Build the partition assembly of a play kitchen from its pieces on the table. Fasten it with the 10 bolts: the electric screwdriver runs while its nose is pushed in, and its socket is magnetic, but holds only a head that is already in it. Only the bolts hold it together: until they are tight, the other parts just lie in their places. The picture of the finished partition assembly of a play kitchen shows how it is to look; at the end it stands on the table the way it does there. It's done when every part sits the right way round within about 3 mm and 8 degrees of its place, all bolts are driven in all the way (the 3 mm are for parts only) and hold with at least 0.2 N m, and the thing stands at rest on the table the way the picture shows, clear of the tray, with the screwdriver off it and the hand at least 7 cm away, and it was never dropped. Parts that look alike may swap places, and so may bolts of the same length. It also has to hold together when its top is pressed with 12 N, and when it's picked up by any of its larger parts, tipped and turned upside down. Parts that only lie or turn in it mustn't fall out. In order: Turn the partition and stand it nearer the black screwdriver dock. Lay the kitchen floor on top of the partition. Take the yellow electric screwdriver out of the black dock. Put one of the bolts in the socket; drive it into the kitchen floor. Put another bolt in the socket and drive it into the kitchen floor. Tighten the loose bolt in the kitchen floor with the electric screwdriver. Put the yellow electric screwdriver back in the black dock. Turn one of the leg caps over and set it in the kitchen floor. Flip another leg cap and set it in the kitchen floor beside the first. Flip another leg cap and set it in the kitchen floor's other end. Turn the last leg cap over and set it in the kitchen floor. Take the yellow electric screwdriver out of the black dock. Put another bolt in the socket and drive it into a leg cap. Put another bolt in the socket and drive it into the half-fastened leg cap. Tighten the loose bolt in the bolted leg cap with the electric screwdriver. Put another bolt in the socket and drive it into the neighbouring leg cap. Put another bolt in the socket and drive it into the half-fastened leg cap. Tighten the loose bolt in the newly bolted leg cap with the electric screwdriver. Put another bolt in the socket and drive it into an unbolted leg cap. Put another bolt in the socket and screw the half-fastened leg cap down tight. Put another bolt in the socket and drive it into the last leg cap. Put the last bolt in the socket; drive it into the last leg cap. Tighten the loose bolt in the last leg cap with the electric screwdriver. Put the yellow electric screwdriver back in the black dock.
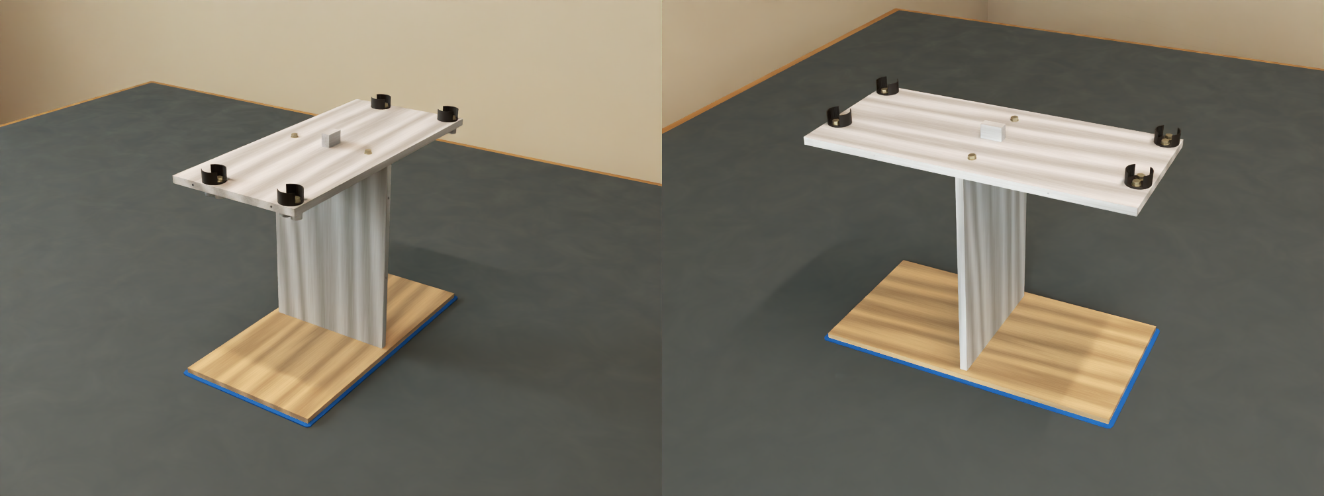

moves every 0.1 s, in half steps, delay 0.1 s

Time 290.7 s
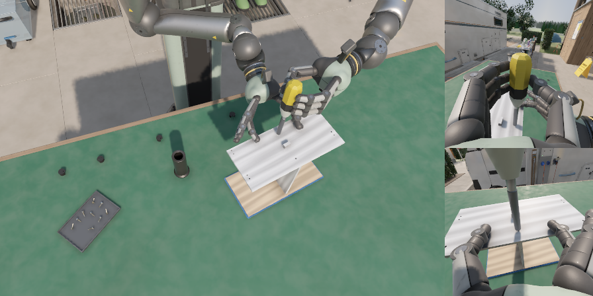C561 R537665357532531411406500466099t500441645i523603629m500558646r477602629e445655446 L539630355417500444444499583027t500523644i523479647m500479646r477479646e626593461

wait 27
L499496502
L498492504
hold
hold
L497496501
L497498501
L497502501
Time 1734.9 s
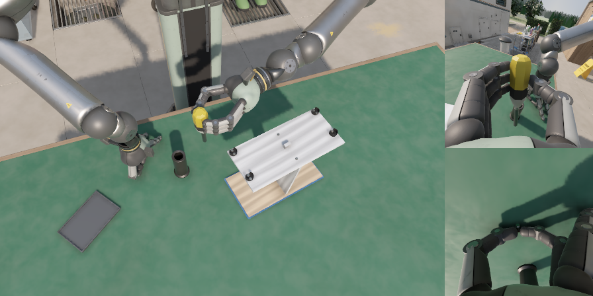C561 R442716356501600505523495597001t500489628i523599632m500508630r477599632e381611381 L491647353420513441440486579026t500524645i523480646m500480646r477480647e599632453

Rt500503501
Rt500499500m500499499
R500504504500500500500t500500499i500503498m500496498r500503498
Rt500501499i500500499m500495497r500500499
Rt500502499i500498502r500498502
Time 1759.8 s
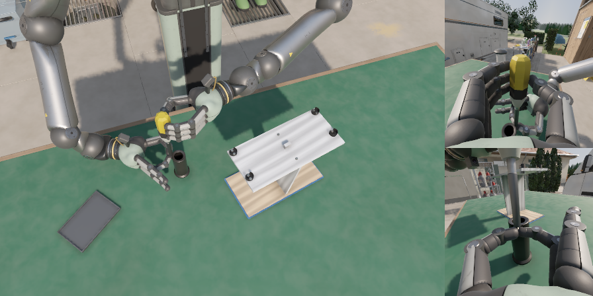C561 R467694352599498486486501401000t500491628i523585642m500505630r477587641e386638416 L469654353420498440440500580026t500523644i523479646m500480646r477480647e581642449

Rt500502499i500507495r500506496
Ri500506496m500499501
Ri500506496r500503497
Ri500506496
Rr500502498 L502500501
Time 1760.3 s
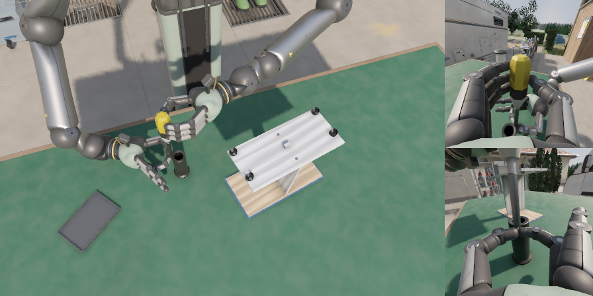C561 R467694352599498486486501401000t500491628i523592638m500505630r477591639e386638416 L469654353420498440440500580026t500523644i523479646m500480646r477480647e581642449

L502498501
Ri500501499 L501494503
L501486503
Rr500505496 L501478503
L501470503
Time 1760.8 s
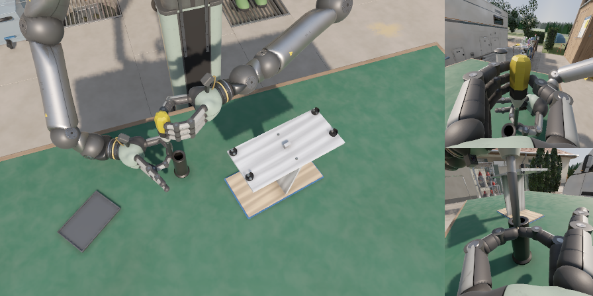C561 R467694352599498486486501401000t500491628i523592638m500505630r477589640e386638416 L469652353420499440440500580026t500523644i523479646m500480646r477480647e582642449

L503472503
R505498502t500501500m500498499 L503480503
L501490503
hold
Lr500515495
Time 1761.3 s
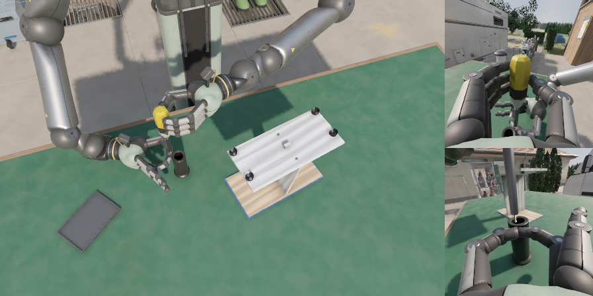C561 R467694351599498486486501401000t500492628i523591639m500504629r477589640e386638415 L469649353420499440440500580026t500523644i523479646m500480646r477480647e583641449

hold
hold
Lm500514495
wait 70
Lt500477491
hold
hold
hold
Li500513496
hold
hold
hold
hold
hold
hold
hold
hold
hold
hold
hold
hold
hold
hold
hold
hold
hold
hold
hold
hold
hold
hold
hold
hold
hold
hold
hold
hold
hold
hold
hold
hold
hold
hold
hold
R501498503 L503494503
R496496505 L505490502
R490492507 L512482503
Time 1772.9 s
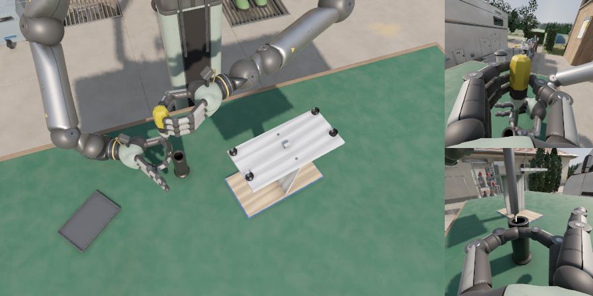C561 R467694352599498486486501401000t500492628i523591639m500504629r477589640e386638415 L469648353420499440440500580026t500524644i523479646m500480646r477480647e583641449

R492484509499502502500 L524474504502502501500
R503472514498502505500 L539468506
R522458520498504510500 L558466508502504501500
R542444525499506513500 L573464508503506503500e561462509
R557438529499506517500e495502576 L582464507503506503500
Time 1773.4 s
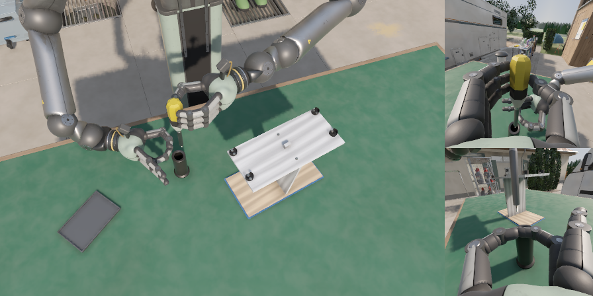C561 R469687355599503484484499401000t500492628i523591639m500504629r477589640e383638425 L480641354419500442442498581026t500524644i523479646m500480646r477480647e590637450

R570438530498508519500 L585464506504506502500
R574440530499510517500 L585464505504506502500
R578444532501510518500 L585466505504506502500
R580448533500510520500 L583466506504506502500
R584450532500510520500 L583466506504506502500
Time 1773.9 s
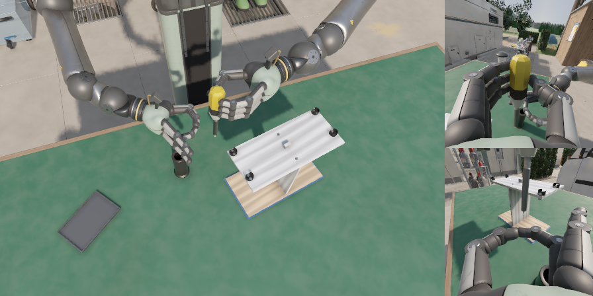C561 R489671363595520476477496403000t500492628i523591639m500504629r477589640e385640443 L503632355416500446446494584026t500524644i523479646m500480646r477480647e607625456

R587450531501510518500 L583466506
R590454528501510518500 L583470506502504501500e540452524
R590460524501508518500 L582472503502506501500
R592464520504506517500 L585472500
R594468515506506516500 L587476501501504498500
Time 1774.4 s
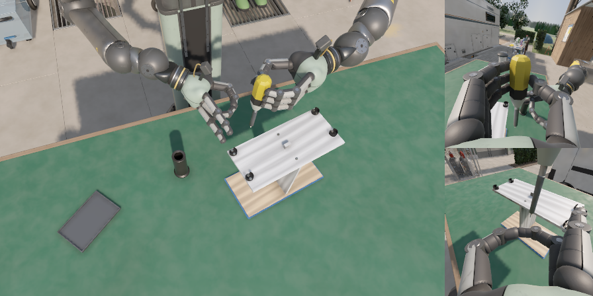C561 R516659370587538468469492405000t500492628i523591639m500504629r477589640e402649446 L528624356413501450450491586026t500524644i523479646m500480646r477480647e619610464

R595472513506504516500 L584480502499502497500
R596478509505504513500 L587484501496502498500
R595484507508502512500 L585490500496500498500
R597486503510502513500 L587492501495498496500
R597490499510502513500 L584494502495496496500
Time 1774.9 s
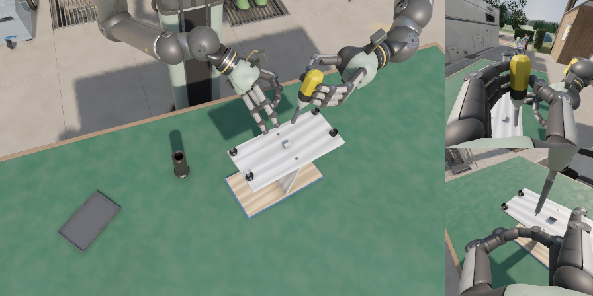C561 R540654372581550469467494406000t500492628i523591639m500504629r477589640e424654439 L551620356413502451451494587026t500524644i523479646m500480646r477480647e623603469

R592494499509502510500 L584496502495494498500e511474516
R583496499509502510500 L578500501492492499500
R569502497507502510500 L567506501492490499500
R551510498506502507500 L549512502494492499500
R529514499 L530514502496494500500
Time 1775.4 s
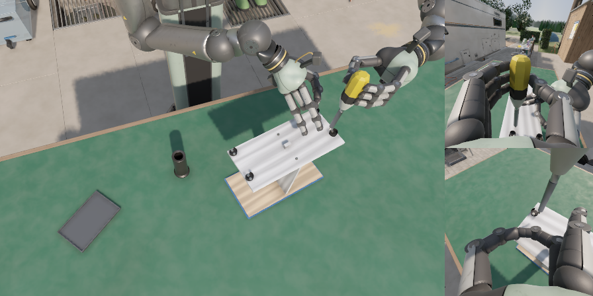C561 R564654371575560472466498406000t500492628i523591639m500504629r477589640e447653429 L573622356416500445445500584026t500524644i523479646m500480646r477480647e626598474

R513514499 L513512501497496501500
R503510499 L502510501
R500504500 L497506501
hold
L498498504
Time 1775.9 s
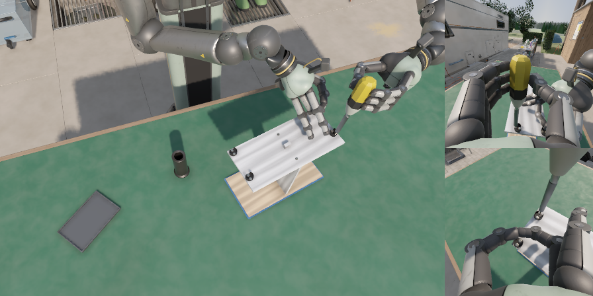C561 R567657370574561472465499406000t500492628i523591639m500504629r477589640e450652426 L576625355418499443443501582026t500524644i523479646m500480646r477480647e625599475

hold
hold
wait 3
R497500501
hold
hold
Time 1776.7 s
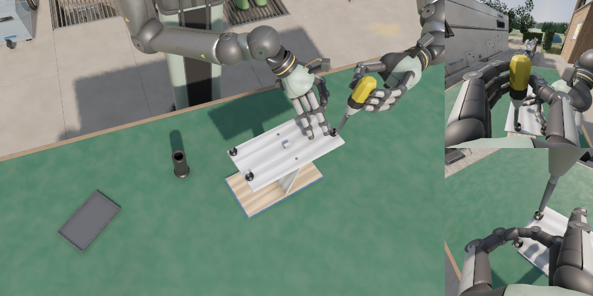C561 R567658370574561472465499406000t500492628i523591639m500504629r477589640e450652426 L576625356418499443443501582026t500524644i523479646m500480646r477480647e625599475

hold
hold
hold
hold
hold
hold
hold
hold
hold
hold
Li500514496
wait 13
L496496500
L493496501
L490498502i500514495
hold
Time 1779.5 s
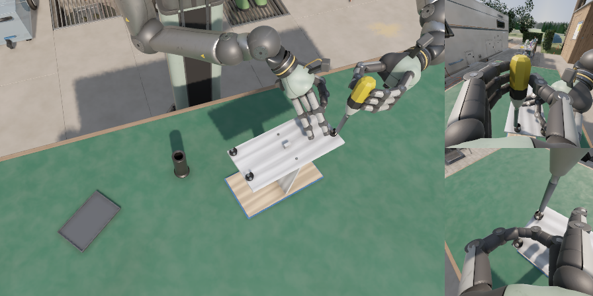C561 R567658370574561472465499406000t500492628i523591639m500504629r477589640e450652426 L575625356418499443443501582026t500524644i523480646m500480646r477480647e625599475

L495500502
L497502501
L497502501
L497502501
L497502503
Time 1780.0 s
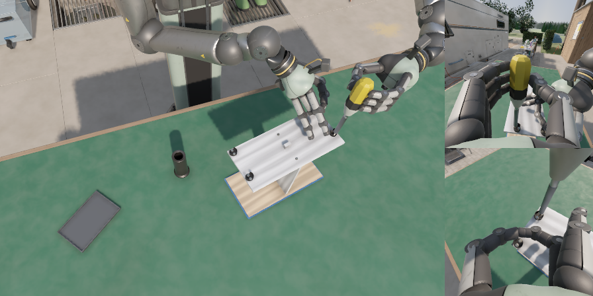C561 R567658370574561472465499406000t500492628i523591639m500504629r477589640e450652426 L575626356418499443443501582026t500524644i523480646m500480646r477480647e625600475

hold
hold
R497498501
hold
hold
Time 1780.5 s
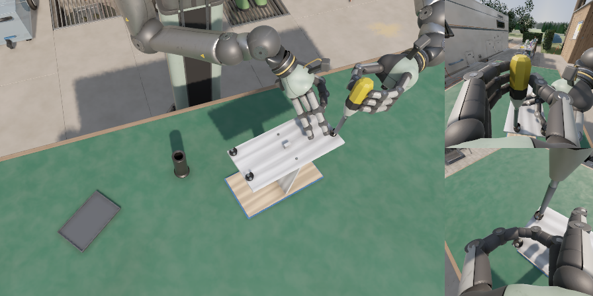C561 R567657370574561472465499406000t500492628i523591639m500504629r477589640e450652426 L575626356418499443443501582026t500524644i523480646m500480646r477480647e625600475

hold
hold
hold
hold
hold
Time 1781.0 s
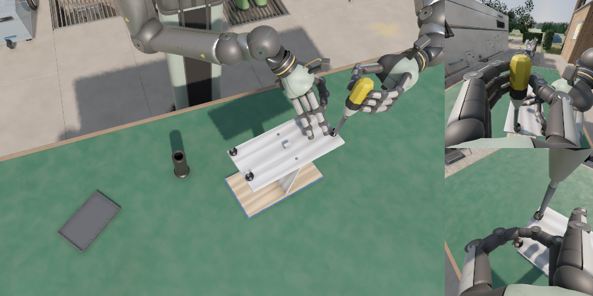C561 R567657370574561472465499406000t500492628i523591639m500504629r477589640e450652426 L575626356418499443443501582026t500524644i523480646m500480646r477480647e625600475

L497500501
hold
hold
hold
hold
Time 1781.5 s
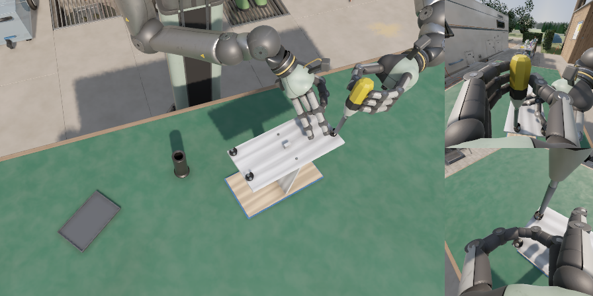C561 R567657370574561472465499406000t500492628i523591639m500504629r477589640e450652426 L575626356418499443443501582026t500524644i523480646m500480646r477480647e625600475

hold
hold
hold
hold
hold
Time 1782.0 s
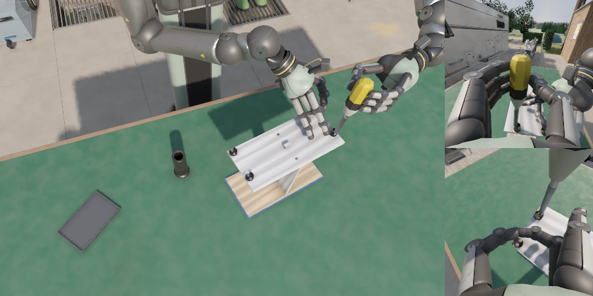C561 R567657370574561472465499406000t500492628i523591639m500504629r477589640e450652426 L575626356418499443443501582026t500524644i523480646m500480646r477480647e625600475

hold
hold
hold
L497498501
L497494501
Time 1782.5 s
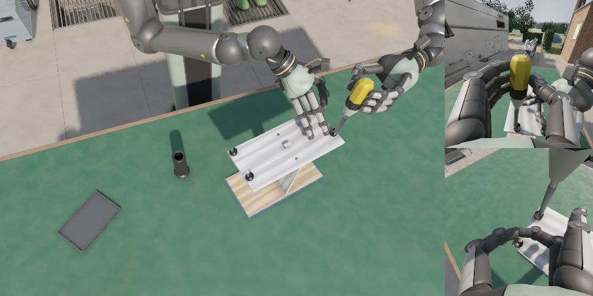C561 R567657370574561472465499406000t500492628i523591639m500504629r477589640e450652426 L575626356418499443443501582026t500524644i523480646m500480646r477480647e625600475

L497490503
hold
L497494501
L497498501
L497500501
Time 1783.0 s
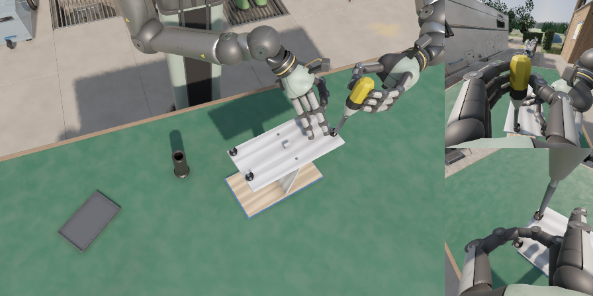C561 R567657370574561472465499406000t500492628i523591639m500504629r477589640e450652426 L575626356418499443443501582026t500524644i523480646m500480646r477480647e625599475

L497500501
L497502503
L497500503
hold
hold
